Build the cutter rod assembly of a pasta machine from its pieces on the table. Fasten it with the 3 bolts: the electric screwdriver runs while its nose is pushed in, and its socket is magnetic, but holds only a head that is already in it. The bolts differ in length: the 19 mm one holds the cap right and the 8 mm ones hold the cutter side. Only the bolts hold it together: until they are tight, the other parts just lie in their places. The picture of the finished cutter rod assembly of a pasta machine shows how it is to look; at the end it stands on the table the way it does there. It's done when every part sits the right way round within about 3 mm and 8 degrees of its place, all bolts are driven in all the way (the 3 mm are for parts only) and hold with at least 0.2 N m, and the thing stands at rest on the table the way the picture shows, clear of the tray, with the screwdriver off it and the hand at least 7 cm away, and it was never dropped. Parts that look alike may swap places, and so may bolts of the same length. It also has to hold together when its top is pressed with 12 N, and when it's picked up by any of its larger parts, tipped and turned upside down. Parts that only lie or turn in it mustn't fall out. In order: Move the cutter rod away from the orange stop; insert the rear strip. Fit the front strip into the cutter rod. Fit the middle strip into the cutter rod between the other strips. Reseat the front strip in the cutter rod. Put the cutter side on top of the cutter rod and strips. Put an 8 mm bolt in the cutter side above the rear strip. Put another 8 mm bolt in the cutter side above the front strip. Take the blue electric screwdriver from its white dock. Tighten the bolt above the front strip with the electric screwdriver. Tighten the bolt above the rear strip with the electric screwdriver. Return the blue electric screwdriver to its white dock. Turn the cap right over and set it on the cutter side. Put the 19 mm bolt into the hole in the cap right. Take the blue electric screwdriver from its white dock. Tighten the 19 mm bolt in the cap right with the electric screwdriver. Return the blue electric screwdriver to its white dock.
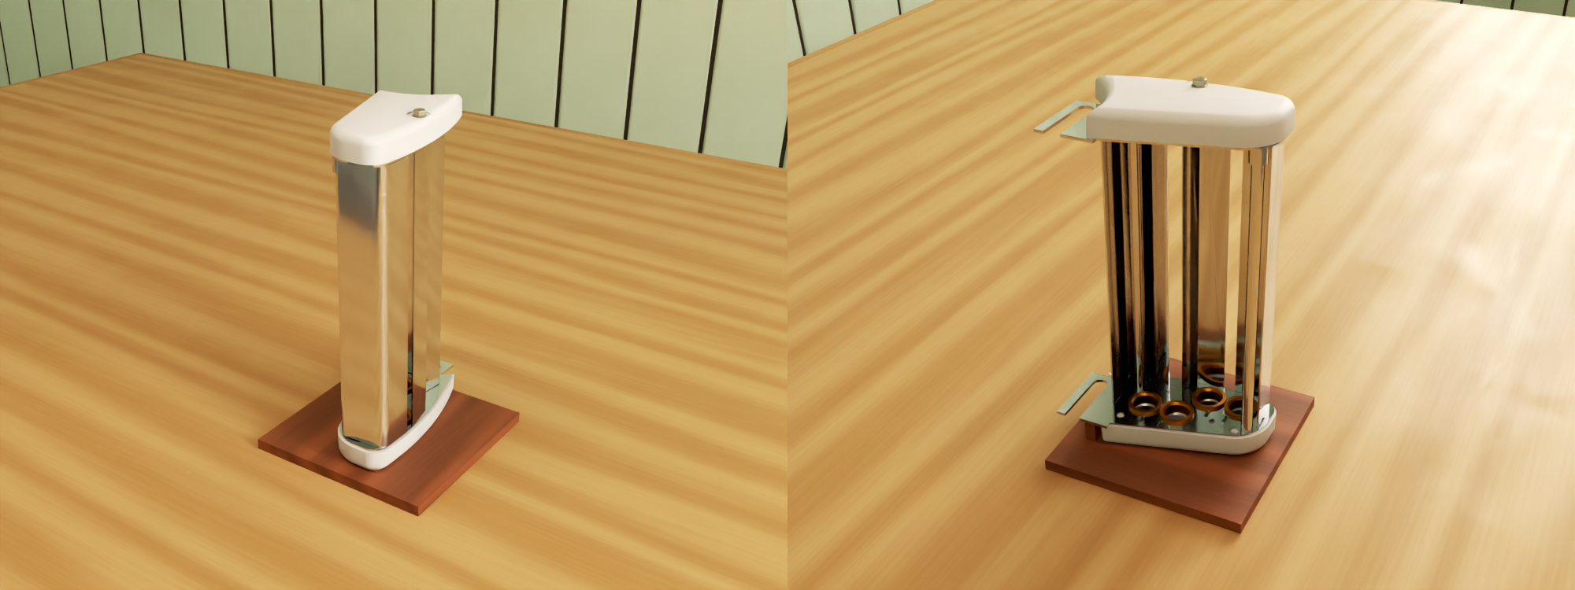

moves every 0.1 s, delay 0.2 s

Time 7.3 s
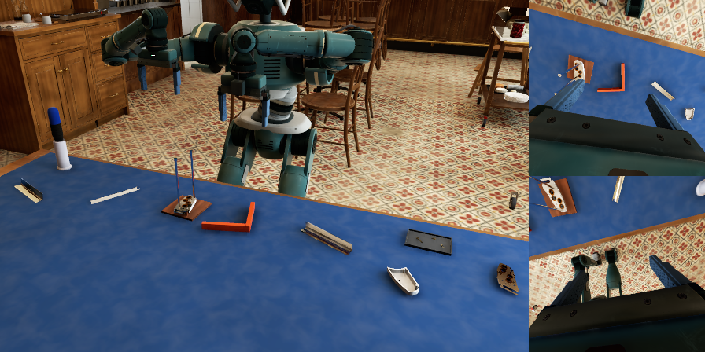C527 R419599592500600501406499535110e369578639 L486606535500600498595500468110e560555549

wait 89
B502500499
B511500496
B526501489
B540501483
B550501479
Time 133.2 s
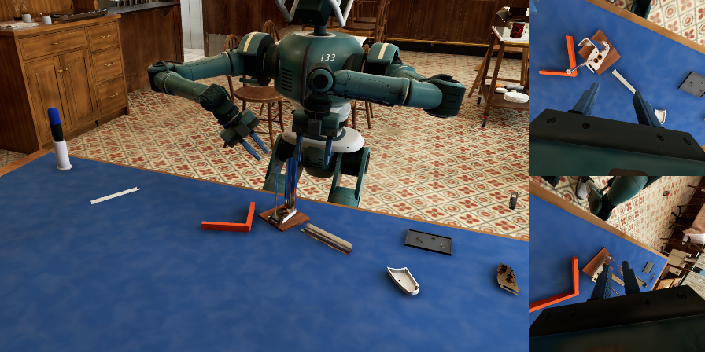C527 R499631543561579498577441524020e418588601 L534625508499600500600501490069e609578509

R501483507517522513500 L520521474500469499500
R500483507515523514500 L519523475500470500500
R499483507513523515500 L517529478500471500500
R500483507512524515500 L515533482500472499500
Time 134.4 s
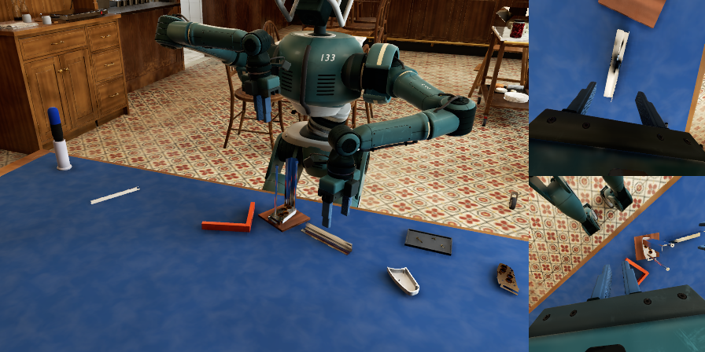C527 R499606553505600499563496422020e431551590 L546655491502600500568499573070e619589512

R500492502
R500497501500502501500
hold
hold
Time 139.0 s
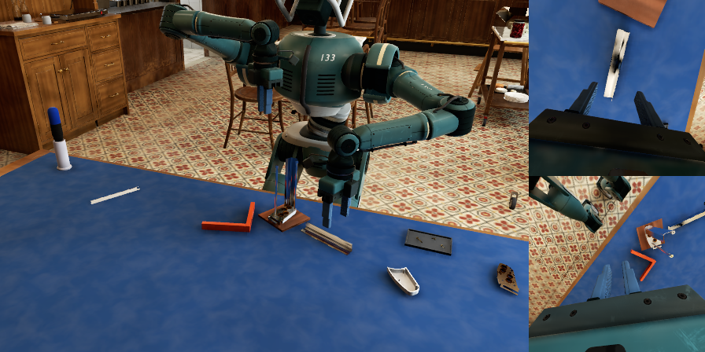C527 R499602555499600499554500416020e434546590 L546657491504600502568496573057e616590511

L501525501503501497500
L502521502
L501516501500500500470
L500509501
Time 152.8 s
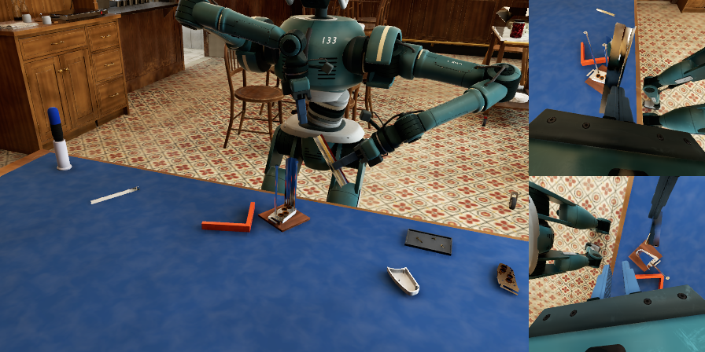C527 R527607549515599501509500400020e449537573 L546632528418554518531517593000e658576544

L486508518507490511500
L488508515505492508500
L488507514504493507500
L488506513504493507500e498525507
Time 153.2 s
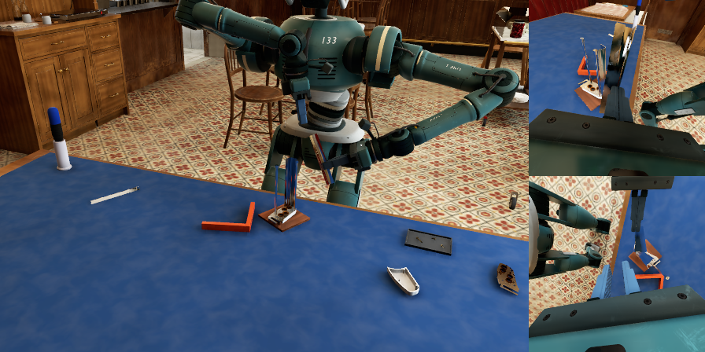C527 R527607549515599501509500400020e449537573 L540636536408537509513510599000e658583544

L489507513505493507500
L487507515505493507500
L485509517505492507500
L485509516504492506500
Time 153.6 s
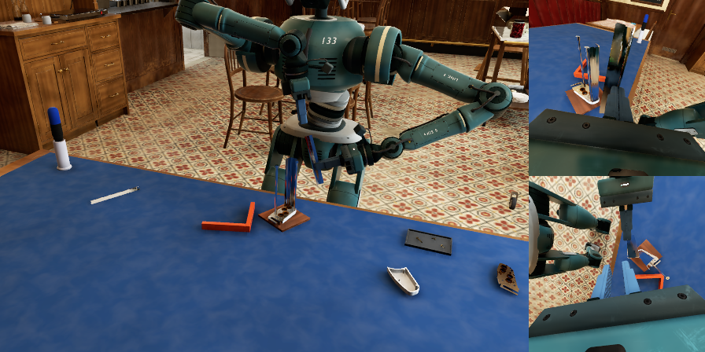C527 R527607549515599501509500400020e449537573 L535639542404527501502504600000e657596550

L488508514503493504500
L492505509502496502500
L497502504501498501500
hold
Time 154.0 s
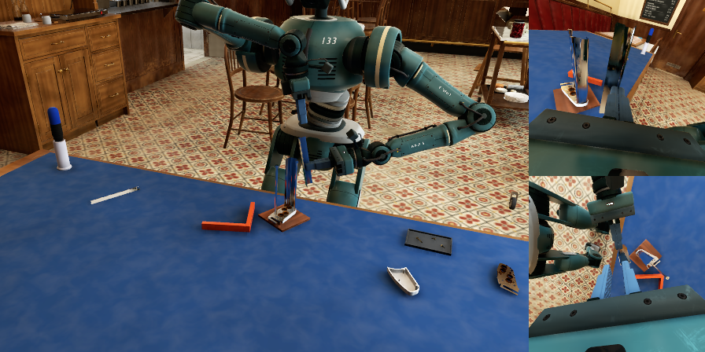C527 R527607549515599501509500400020e449537573 L529642548402520492492498600000e655610563

hold
hold
hold
hold
hold
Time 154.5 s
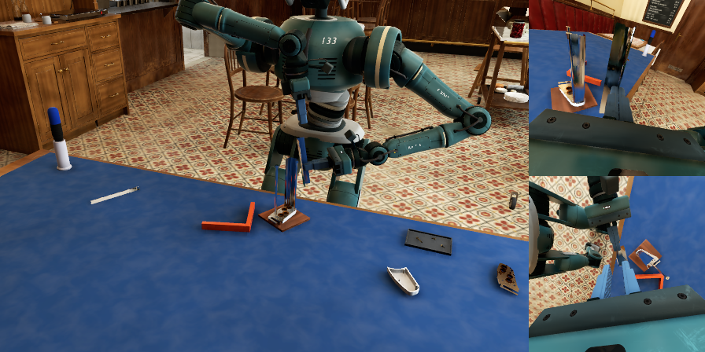C527 R527607549515599501509500400020e449537573 L528642548402519491491498600000e655611564

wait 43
R501505501
R503513502500499499500
R505520502
R505523501500501500500
R505523500
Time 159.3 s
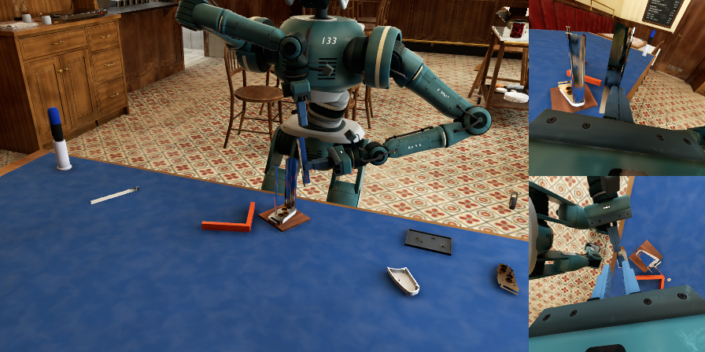C527 R528610550516599501510500401020e450539572 L528642548402519491491498600000e655611563

R505523500
R504521500
R503519501
R503514501499500500480
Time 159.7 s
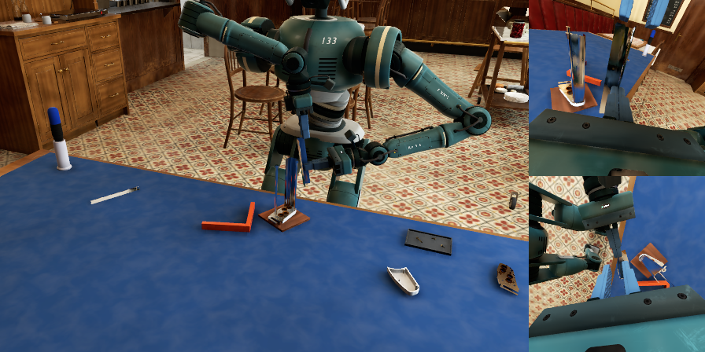C527 R530620550516599501509500400020e453543568 L528642548402519491491498600000e655611563

R502507501
R500502500
hold
hold
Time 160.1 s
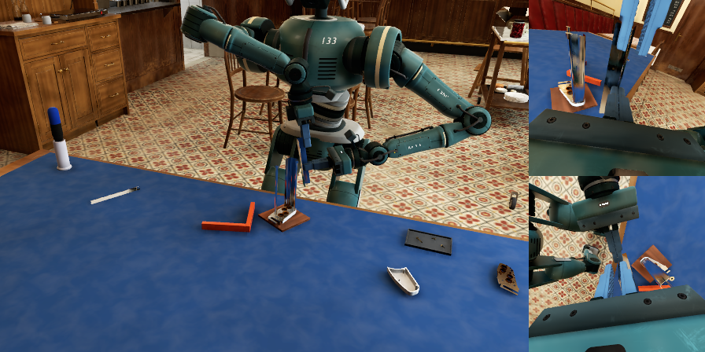C527 R531625550516599501509499400004e454545567 L528642548402519491491498600000e655611563

hold
hold
hold
R500500500
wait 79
L500500500501500500514
hold
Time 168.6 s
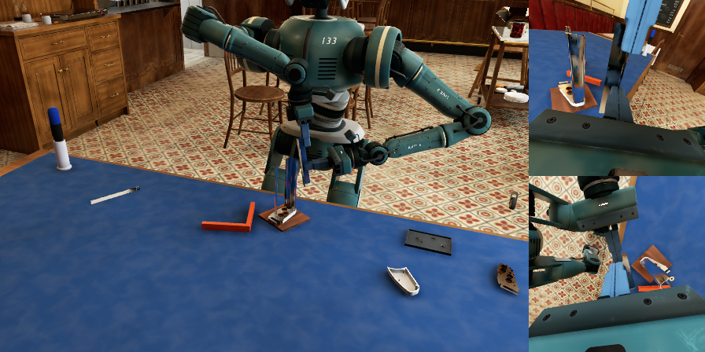C527 R531625550516599501509499400000e454545567 L528642548402519491491498600000e655611563

L500500500
hold
L506499501
L521496502
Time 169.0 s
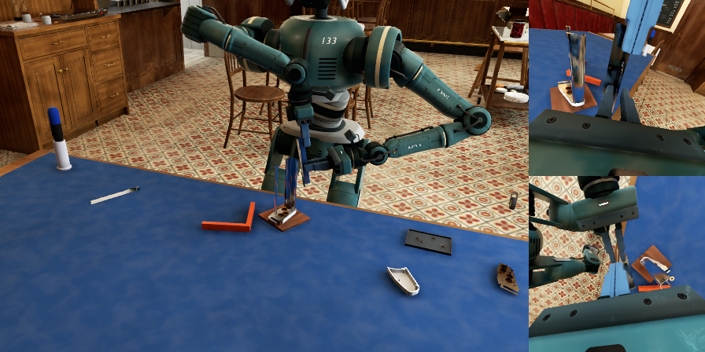C527 R531625550516599501509499400000e454545567 L528642548402519492491498600014e655611563

L535493499498500502500e522467511
L541491492496501506500e521465514
R495498499500499501500 L535491481493503510500e513477509
R482495497499496502500 L516493468489508514500e497505497
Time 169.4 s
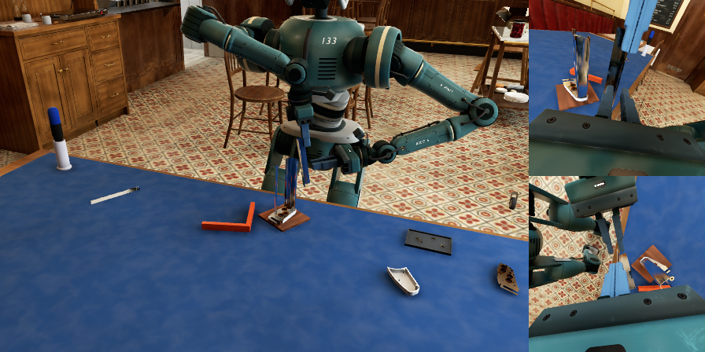C527 R531625550516599501509499400000e454545567 L539640548402517491491499600014e662599567

R470492493498493502500 L499496460487513516495e483531489
R464494486497490503500 L490499461488519512500e473539479
R462497480497487505500 L488502466489523507497e466538471
R461500474497485506500 L488504469490526499500e463530466
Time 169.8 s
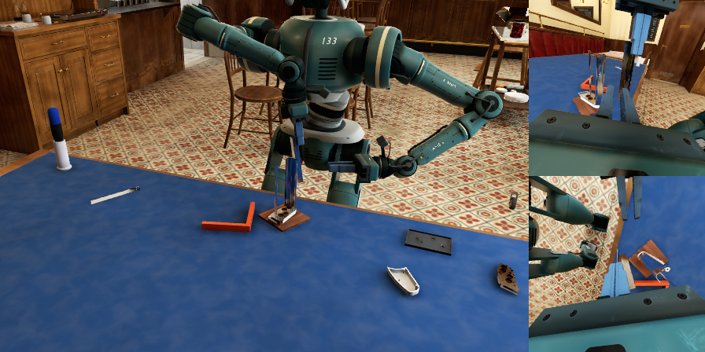C527 R522623548513599499517497401000e446544572 L545637535400497505504514599008e657607562

R460501469497483506500 L489506470490527491497e460521459
R469500464498483506500 L490507470491526484500
R481499460499484506500 L492508471492523479500
R499499463500488505500 L492509470492519475500
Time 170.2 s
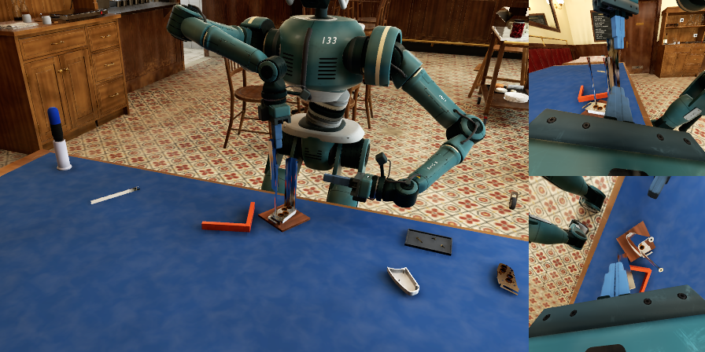C527 R505623536505600498539496408000e442546574 L540640522410505543542526587000e640616545

R513502472500491504500 L491511470492516473500
R520504484 L486517474493512471500
R520506493 L481524480493508471500
R514505499 L478528495494505480500
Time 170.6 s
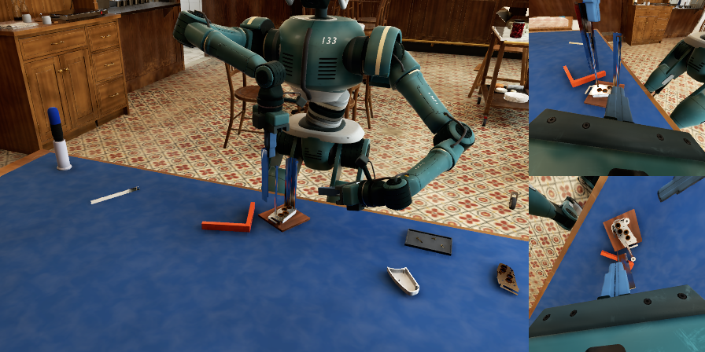C527 R506623521499600498554499416000e452549567 L536645510433540563572512568000e623611526

L480528510497502491500
L484524516
L488517515
L493510509
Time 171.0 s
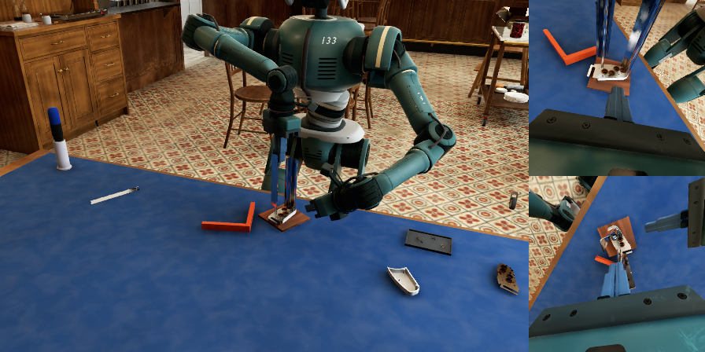C527 R510625521499600498554499416000e454550565 L528657510450558564577497563000e612612523

hold
hold
hold
hold
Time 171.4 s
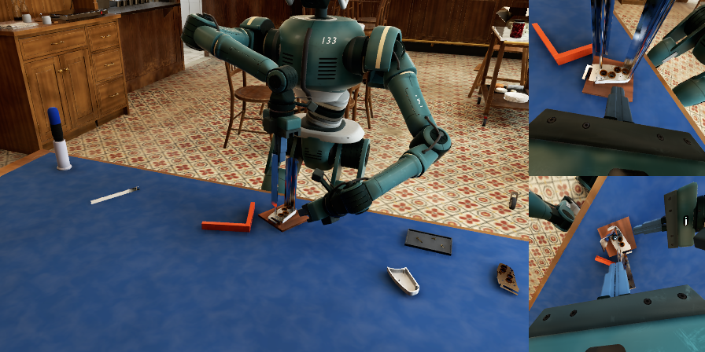C527 R510625521499600498554499416000e454550565 L525660512449558563577498564000e611614524

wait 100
R500503500 L499502501
R501511501499499498500 L498506503
R502517502499499497500 L497510505
R501517502500500497500 L496511506
R501513502500500498500 L496510505499499500500
